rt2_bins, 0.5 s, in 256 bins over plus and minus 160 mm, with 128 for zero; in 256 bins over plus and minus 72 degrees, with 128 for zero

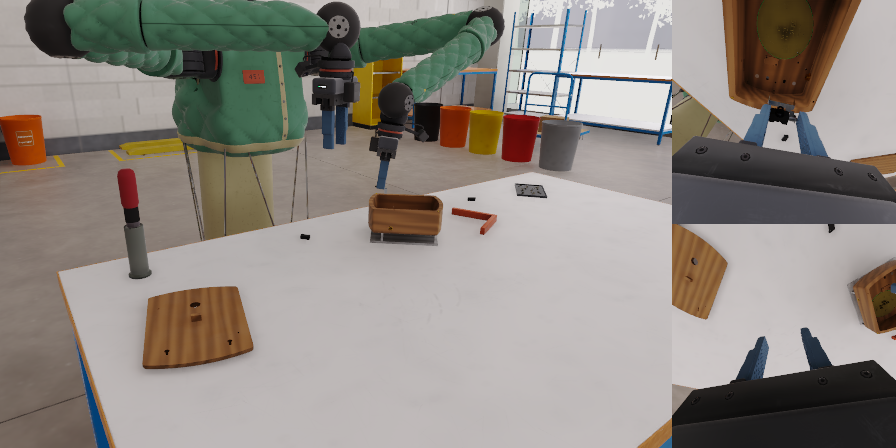R 775 -162 300, 0 -1 -100, -51 86 -1, 46. L 631 81 145, -3 -14 -99, 75 -66 7, 37. Camera 1578 -705 477, -78 53 -34, 56 83 1

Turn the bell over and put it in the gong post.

0 128 128 128 128 128 128 148 124 130 82 132 131 129 203
